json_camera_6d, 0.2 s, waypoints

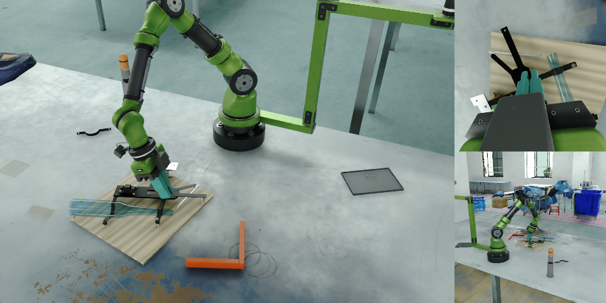R -159 105 1094, 34 81 48, -29 57 -77, 6. Camera 787, 0 -80 -60
{"arm": {"position": [-0.159, 0.105, 1.094], "rotation": [0.896, -0.120, -0.427, -0.288, 0.574, -0.766], "gripper": 0.006}}

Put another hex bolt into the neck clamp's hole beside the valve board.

{"arm": {"position": [-0.158, 0.107, 1.096], "rotation": [0.895, -0.119, -0.429, -0.288, 0.580, -0.762], "gripper": 0.000}}
